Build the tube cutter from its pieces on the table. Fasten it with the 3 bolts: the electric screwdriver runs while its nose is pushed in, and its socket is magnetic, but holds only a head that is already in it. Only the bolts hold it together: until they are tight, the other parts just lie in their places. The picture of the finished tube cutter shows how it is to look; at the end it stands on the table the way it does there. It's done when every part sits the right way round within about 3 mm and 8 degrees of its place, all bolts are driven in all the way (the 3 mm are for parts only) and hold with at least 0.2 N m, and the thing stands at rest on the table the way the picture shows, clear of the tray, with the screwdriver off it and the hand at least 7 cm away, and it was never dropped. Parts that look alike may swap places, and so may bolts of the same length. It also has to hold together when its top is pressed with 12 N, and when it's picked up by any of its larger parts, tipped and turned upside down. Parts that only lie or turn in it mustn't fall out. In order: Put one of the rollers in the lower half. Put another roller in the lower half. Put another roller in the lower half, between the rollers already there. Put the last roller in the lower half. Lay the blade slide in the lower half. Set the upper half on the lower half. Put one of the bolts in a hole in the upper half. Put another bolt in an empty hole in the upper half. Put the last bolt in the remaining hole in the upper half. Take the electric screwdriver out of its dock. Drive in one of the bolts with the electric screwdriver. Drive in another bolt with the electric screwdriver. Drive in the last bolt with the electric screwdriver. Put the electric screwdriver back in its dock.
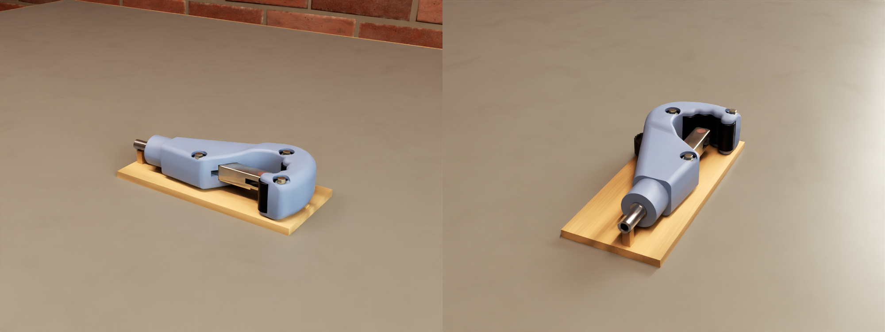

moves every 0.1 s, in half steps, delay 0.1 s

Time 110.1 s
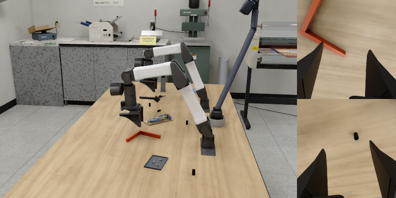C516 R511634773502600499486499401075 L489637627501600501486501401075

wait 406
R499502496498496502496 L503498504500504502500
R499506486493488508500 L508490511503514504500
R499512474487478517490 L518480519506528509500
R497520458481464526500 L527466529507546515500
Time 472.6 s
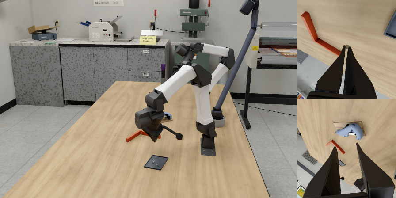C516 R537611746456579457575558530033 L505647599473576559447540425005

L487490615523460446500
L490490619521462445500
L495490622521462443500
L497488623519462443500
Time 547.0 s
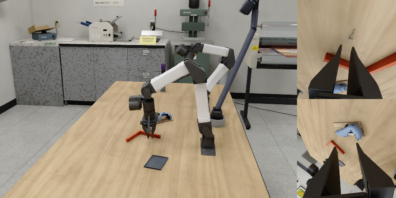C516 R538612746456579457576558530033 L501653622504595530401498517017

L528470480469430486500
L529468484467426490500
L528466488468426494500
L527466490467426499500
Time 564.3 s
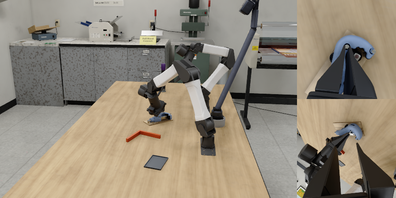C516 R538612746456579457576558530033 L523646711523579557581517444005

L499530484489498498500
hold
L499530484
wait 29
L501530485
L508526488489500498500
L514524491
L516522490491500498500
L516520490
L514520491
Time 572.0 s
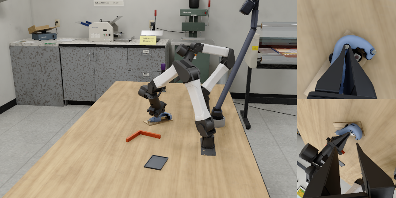C516 R538612746456579457576558530033 L524646711523579557581517444005

L501512494
L501512494497500496514
L501512494498500498506
hold
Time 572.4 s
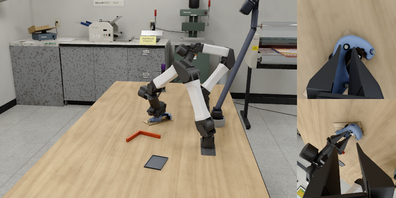C516 R538612746456579457576558530033 L524646711523578558581517444020

hold
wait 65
R502502500 L499508496
R489508508500510498500 L500490498500500500500
R472514522500522498500 L500470502502502502500
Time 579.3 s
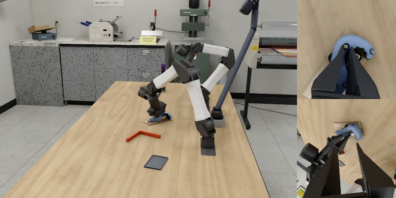C516 R538612746456579457576558530033 L524647711524578558581517444012

R448520544496540499500 L498454502505502503500
R431524563495556503505 L495438503508504507500
R423524579491568506500 L495436503510510510500
R421524592489574506500 L494446499513516514500
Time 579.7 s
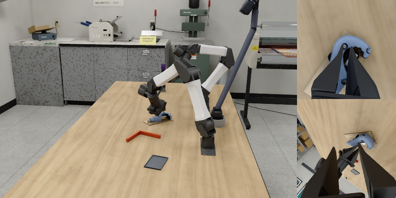C516 R529614753446578467580559510038 L524642710524578557581517443012

R427520601486578509500 L491464496513520516500
R437522607484578513503 L492476491514524518497
R445524609485578515500 L490476490517530523506
R452526614483578516500 L487476488520536528500
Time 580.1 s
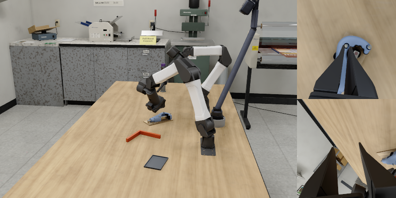C516 R517616770431571489571564470041 L523638709524577559571527435008

R459524615481576518500 L484478483523544534500
R467524617482576520503 L481484479526550537500
R477524615483574524500 L479492476527552541500
R485524615481574526500 L476500474528554545492
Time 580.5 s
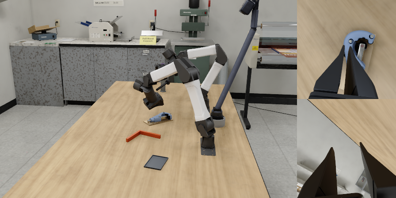C516 R510619789424563514542565437044 L521634706524574563544549425008

R495524615481572528500 L472506475528554547500
R502524616482572530504 L468512476528552545500
R510524616483570534500 L467516478527546543500
R516524615483570536500 L467520480525540540500
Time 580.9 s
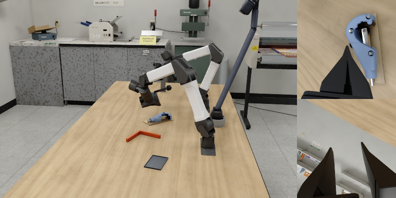C516 R508622808425552541500561421048 L517636702525570567504568427000

R526522615483570538500 L466520483522536536500
R533522612484568540500 L467522487521532534500
R543520608486564542500 L469520490519528531500
R550522602489562543504 L472518492518526527500
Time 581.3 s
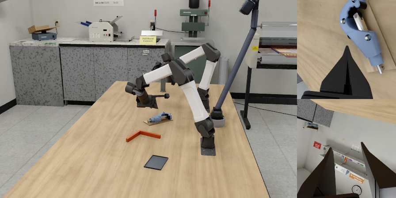C516 R512624827435540564455548425048 L512639698525567570474574438000

R550520594492556540500 L474516493516524525500
R550518582494552538500 L474516493515520523500
R547516570495544536500 L478512494512516518500
R545514560497540533500 L483508497509510512500
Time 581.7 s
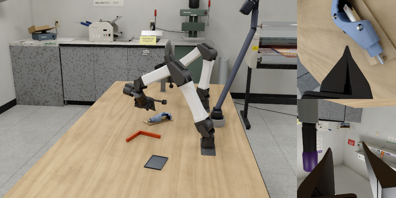C516 R520626842450529581424530442052 L509642696524565572456574448000

R544514552498534529500 L488506500506506507500
R541514549497532527500
R540512543499528525500
R538512537499526523500
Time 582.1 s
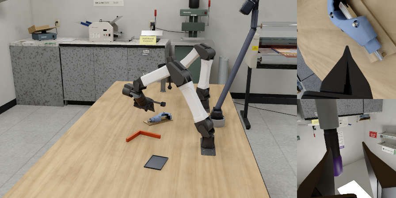C516 R526627851462522590411515458052 L508643696524565572451573451000

R532510528499522516500
R524510519500516512500
R515510511499510506500
hold
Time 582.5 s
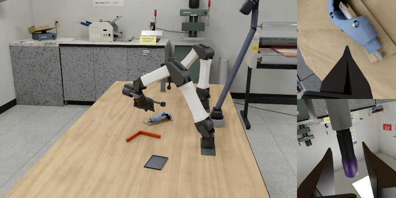C516 R530627855469518593406506468052 L508643696524565572451573451000

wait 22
R505506505 L494502501
R500500510500502502500 L498510500
R496492519502500502500 L502518498502502500500
R490490531 L503530495
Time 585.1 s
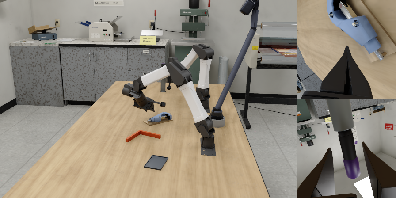C516 R531628856470519594405506468052 L507643696524565573451573452000

R486488540505498503500 L505536495
R483492546 L504538497
R483498546 L504534497502502498500
R486500542 L502528498
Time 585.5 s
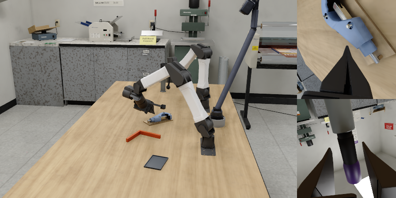C516 R529627861469518593405505468052 L508647696524564573450572452000

R487500535 L503522495
R491498526 L502530491493500497500
R494496520 L501544484487500499500
L501564473480500500500
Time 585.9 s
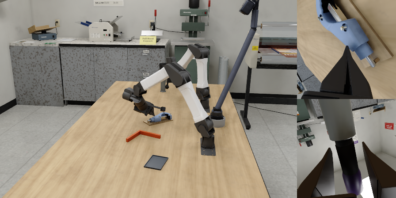C516 R527628866469518593405505468052 L508649696524564573450573453000

R496494511 L500586463470500502500
L502600453464500501500
R498494509 L503614444458500503500
R498494509502500502460 L502616442458500503500
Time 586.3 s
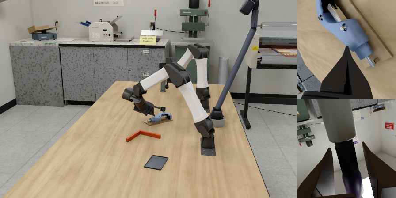C516 R527628867469518594405505468052 L508650696524565572450572452000

R498494509502500502460
R497494507502500502460
R497494507502500502490
R497494507502498502490
R497494507502498502490
hold
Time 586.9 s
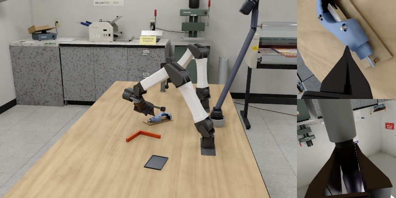C516 R527628867469518594405505468029 L508650695524565572450572452000

hold
hold
hold
hold
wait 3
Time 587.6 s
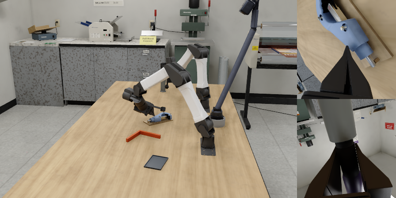C516 R527628867469518594405505468029 L508650695524565572450572452000

hold
hold
hold
hold
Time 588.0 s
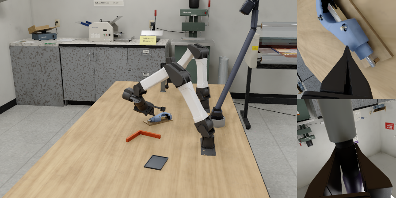C516 R527628867469518594405505468029 L508650695524565572450572452000

hold
hold
hold
hold
hold
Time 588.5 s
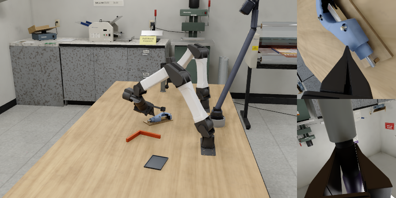C516 R527628867469518594405505468029 L508650695524565572450572452000

hold
hold
hold
hold
hold
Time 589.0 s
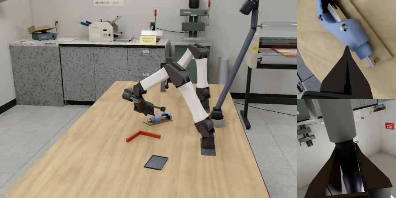C516 R527628867469518594405505468029 L508650695524565572450572452000

hold
hold
hold
hold
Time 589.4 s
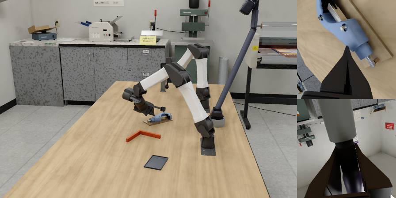C516 R527628867469518594405505468029 L508650695524565572450572452000

hold
hold
hold
hold
hold
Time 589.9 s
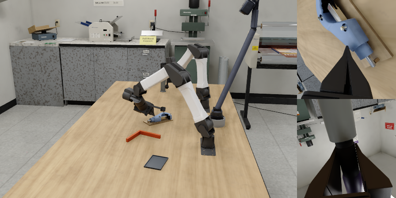C516 R527628867469518594405505468029 L508650695524565572450572452000

hold
hold
hold
hold
hold
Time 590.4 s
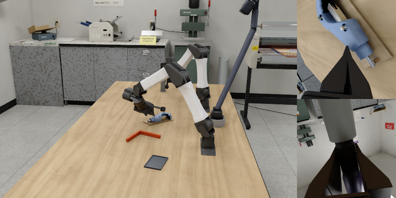C516 R527628867469518594405505468029 L508650695524565572450572452000

hold
hold
hold
hold
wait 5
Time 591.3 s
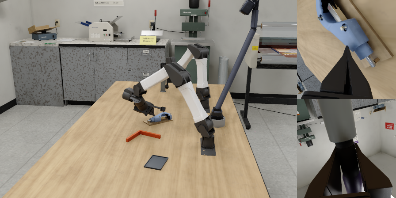C516 R527628867469518594405505468029 L508650695524565572450572452000

hold
hold
hold
hold
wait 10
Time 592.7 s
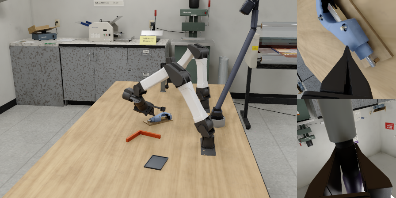C516 R527628867469518594405505468029 L508650695524565572450572452000

hold
hold
hold
hold
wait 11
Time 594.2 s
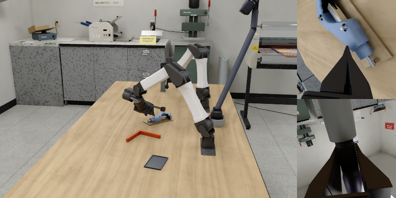C516 R527628867469518594405505468029 L508650695524565572450572452000

hold
hold
hold
hold
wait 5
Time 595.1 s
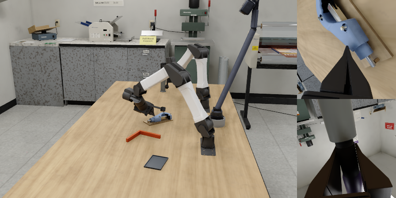C516 R527628867469518594405505468029 L508650695524565572450572452000

hold
hold
hold
hold
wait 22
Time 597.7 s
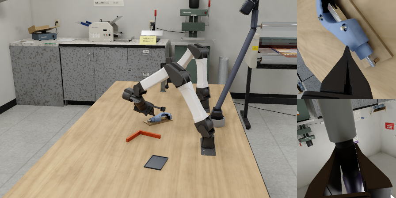C516 R527628867469518594405505468029 L508650695524565572450572452000

hold
hold
hold
hold
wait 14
